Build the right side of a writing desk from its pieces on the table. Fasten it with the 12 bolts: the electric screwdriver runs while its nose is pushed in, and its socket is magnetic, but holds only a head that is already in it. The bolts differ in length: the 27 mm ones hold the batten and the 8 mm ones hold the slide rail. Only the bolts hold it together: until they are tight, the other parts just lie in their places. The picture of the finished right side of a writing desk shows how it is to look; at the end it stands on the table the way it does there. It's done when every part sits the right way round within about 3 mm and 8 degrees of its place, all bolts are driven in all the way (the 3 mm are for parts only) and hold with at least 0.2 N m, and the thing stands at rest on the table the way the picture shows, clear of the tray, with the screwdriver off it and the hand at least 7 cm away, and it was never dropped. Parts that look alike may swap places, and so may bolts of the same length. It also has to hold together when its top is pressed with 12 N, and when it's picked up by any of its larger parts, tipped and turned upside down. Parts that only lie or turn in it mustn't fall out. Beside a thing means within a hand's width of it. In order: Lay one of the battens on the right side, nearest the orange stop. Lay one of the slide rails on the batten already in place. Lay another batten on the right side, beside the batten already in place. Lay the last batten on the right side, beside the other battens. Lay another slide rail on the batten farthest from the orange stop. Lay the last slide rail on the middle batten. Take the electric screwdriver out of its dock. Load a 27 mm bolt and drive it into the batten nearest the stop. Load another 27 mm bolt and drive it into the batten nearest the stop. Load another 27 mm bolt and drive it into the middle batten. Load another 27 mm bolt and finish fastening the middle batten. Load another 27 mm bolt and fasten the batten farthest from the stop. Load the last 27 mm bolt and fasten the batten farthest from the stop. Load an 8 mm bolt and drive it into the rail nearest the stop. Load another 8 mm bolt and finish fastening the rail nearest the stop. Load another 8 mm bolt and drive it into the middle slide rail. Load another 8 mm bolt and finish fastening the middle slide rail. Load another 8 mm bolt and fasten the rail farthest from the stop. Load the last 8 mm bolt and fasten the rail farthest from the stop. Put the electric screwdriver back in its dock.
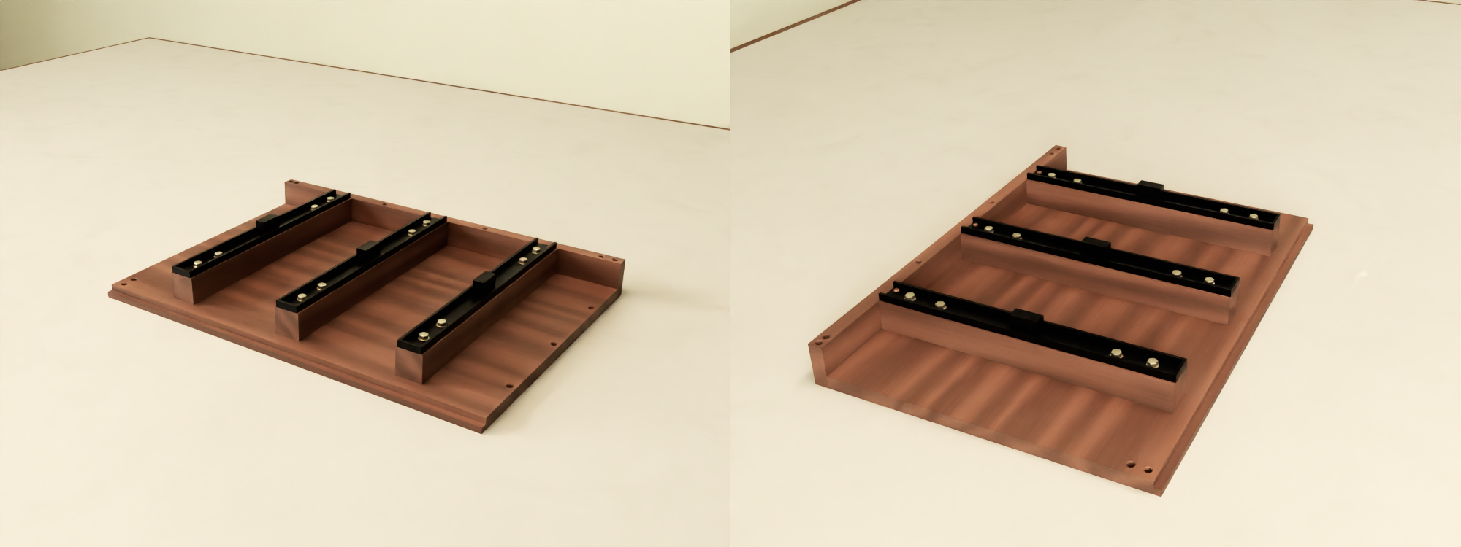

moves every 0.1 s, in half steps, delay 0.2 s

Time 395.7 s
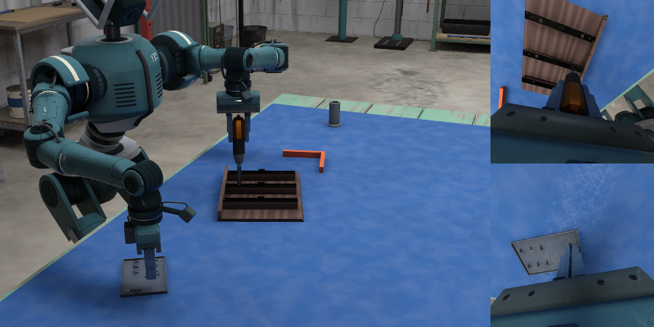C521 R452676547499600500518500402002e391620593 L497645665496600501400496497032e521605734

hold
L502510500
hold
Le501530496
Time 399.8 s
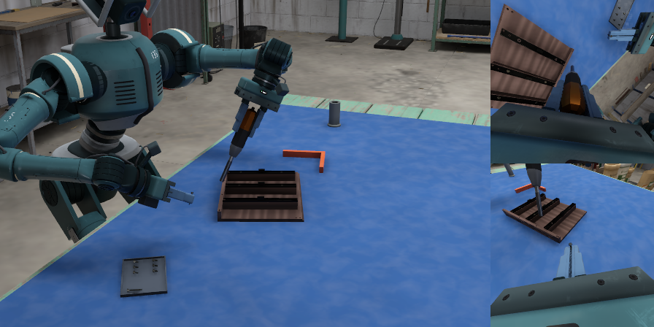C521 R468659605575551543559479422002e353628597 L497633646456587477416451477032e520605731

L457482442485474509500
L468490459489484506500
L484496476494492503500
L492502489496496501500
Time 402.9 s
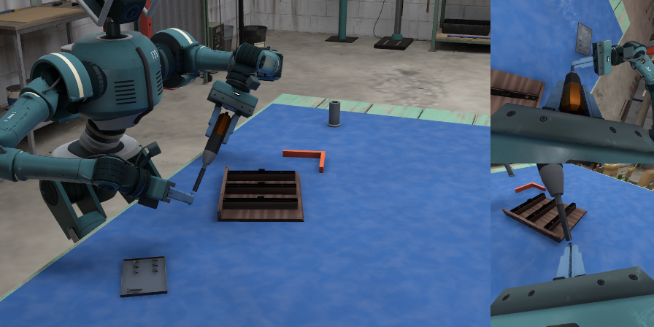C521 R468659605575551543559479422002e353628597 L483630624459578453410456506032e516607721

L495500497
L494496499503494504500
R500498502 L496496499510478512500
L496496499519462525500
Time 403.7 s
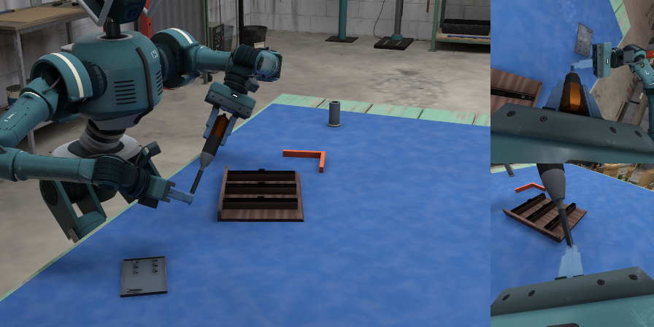C521 R468659605575551543559479422000e353628597 L482630623459578453415448489032e515607720

L500498500532432543500
L500498500534430545500
L500498500534430543500
L500500500524450530500
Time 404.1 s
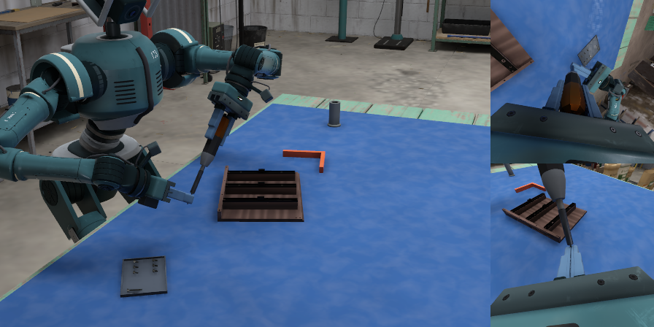C521 R468659605575551543559479422000e353628597 L482631623459577451453436439032e516606720

L500500500508480513500
hold
L500498500500500500500
hold
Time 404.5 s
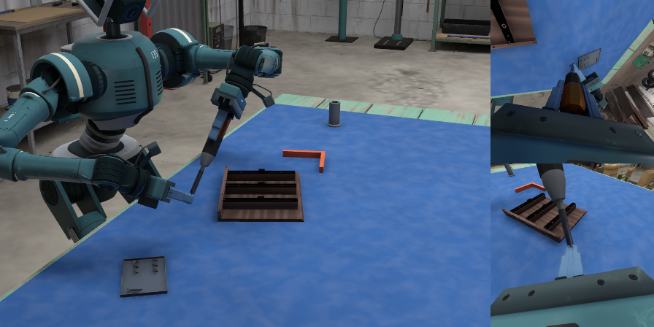C521 R468659605575551542559479422000e353628597 L481631624459576450486440421032e516605721

hold
L500498500492514491500
L500500500479542473500
L500500500468564459500
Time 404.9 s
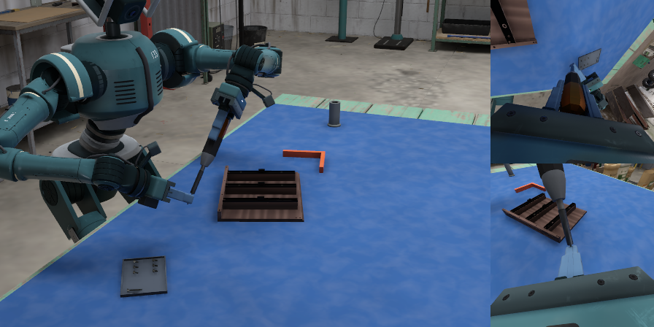C521 R468659605575551543559479422000e353628597 L481631623459577450484440421032e516605721

L500500500463574454500
L500498500461578452500
L500500500461578452500
L500500500463578452500
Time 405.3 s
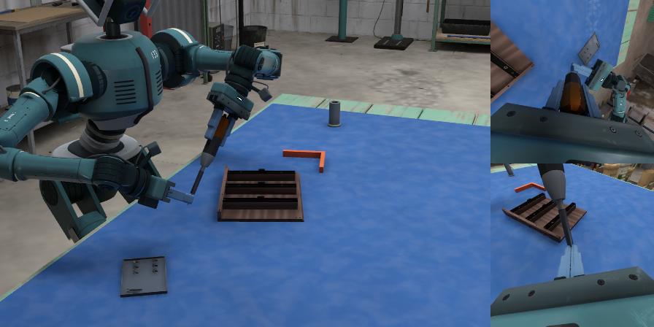C521 R468659605575551542559479422000e353628597 L482631623459577452434438457031e515606720

L500500500463576454500
L500498500472554468500
L500498500492516491500
L500498500503492506500
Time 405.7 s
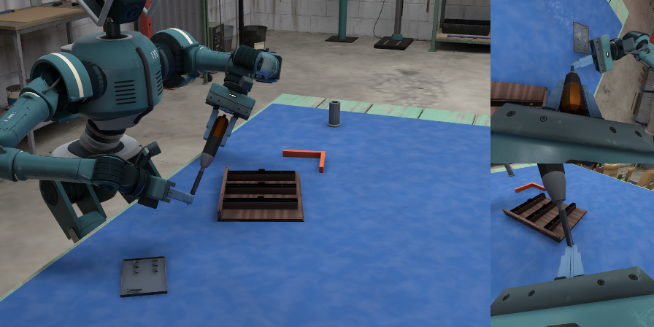C521 R468659605575551543559479422000e353628597 L482631622459579454409463518032e515608719

hold
hold
hold
hold
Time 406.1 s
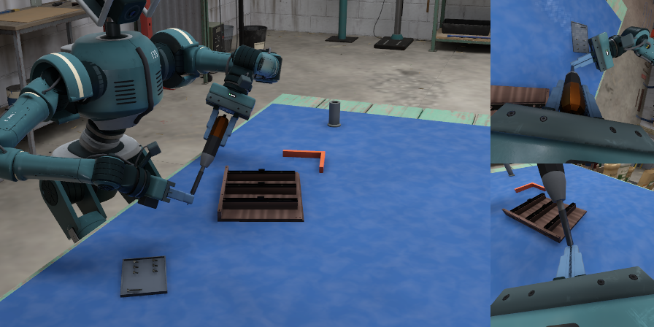C521 R468659605575551542559479422002e353628597 L482631622459579454409463518032e515608719

hold
R500500502500500500514
R500500502500500500507
hold
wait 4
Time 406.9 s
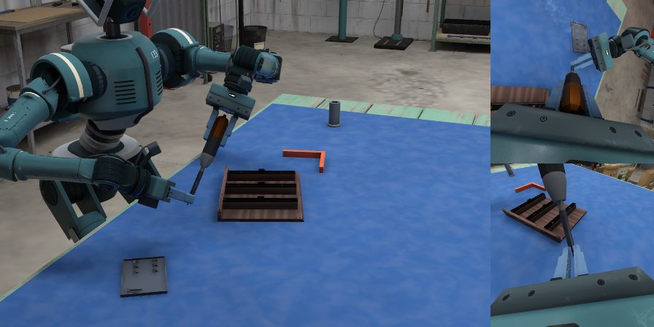C521 R468659605575551542559479422007e353628597 L482631622459578454409463518032e515608719

hold
hold
hold
R500500500
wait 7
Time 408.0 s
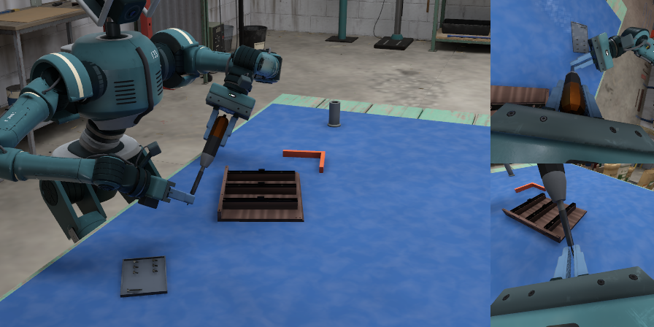C521 R468659605575551542559479422007e353628597 L482631622459578454409463518032e515608719

R498498498
R493496497 L500496502
R489494494502504502500 L503496504502500500500
R486492488505506507500 L509496505504500497500
R482496479515516518500 L528498509509498494500
